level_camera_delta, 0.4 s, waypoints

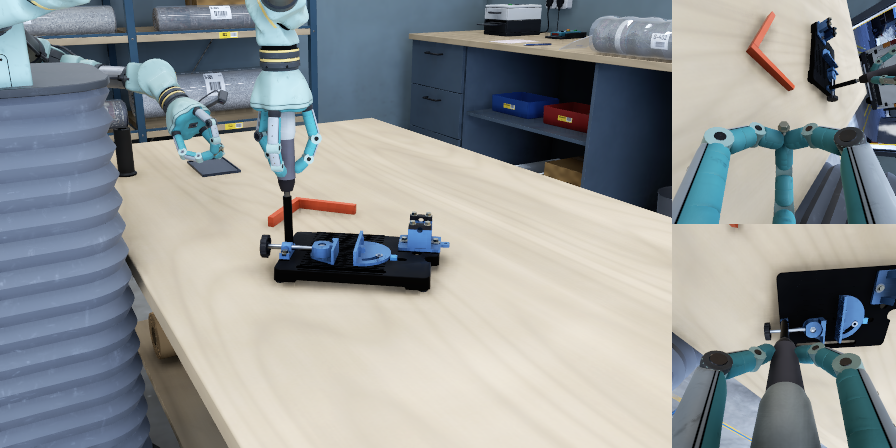R -81 271 1012, 2 100 0, 73 -1 -68, 21, tips 0 -19 145, 15 11 145, -15 8 145. L -248 331 1319, 58 57 -58, 41 -82 -39, 0, tips 0 8 133, 8 -5 133, -6 -4 132. Base. Camera 438, 0 34 94, 100 1 0

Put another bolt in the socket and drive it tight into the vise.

R500520499500500501485t500524487i471481479m530484479 L501501500500500500499t500496498i495505496m503502498 B500500500
